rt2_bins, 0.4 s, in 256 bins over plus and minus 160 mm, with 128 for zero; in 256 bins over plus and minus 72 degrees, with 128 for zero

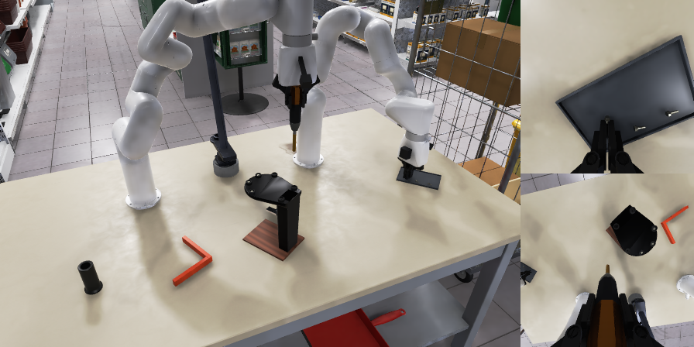R 357 123 422, 0 0 -100, -19 -98 0, 30. L 323 614 28, 0 0 -100, 97 24 0, 2. Camera 1282 -328 856, -78 29 -55, 36 93 -3

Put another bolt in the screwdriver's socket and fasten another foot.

0 128 128 128 128 128 128 197 128 127 134 128 128 128 255
